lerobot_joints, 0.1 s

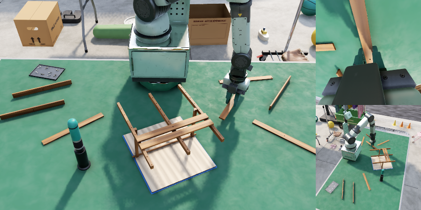R joints -54 50 5 119 -19 11 105, 216 311 52, 0 0 -100, -51 -86 -1, 23. Camera 1165 22 910, -73 -2 -68, -2 100 0
{"j1.pos": -53.9, "j2.pos": 50.1, "j3.pos": 4.6, "j4.pos": 119.1, "j5.pos": -18.7, "j6.pos": 11.3, "j7.pos": 105.4, "grip.pos": 25}

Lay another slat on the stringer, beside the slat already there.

{"j1.pos": -50.4, "j2.pos": 43.7, "j3.pos": 8.8, "j4.pos": 120.7, "j5.pos": -21.5, "j6.pos": 17.1, "j7.pos": 98.9, "grip.pos": 0}
